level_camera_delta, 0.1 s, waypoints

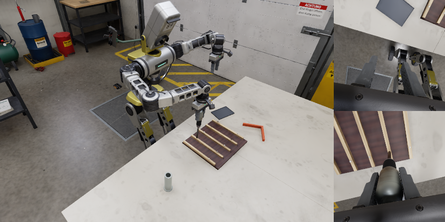R 193 807 932, 0 100 0, -73 0 -68, 36. L 325 692 1290, 1 100 0, -65 0 -76, 44. Base. Camera 1011, 0 63 77, 100 0 0

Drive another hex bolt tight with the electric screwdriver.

R500504500500499500490 L500501499500500500500 B500500500
